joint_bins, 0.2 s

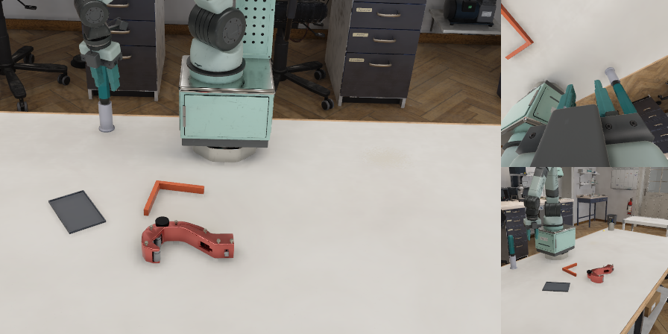R joints 46 17 -24 134 -1 39 -43, 91 -318 244, -16 8 -98, -44 -90 -1, 38. Camera 1730 -38 1091, -83 6 -56, 4 100 5

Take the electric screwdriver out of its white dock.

154 118 123 131 131 125 92 120
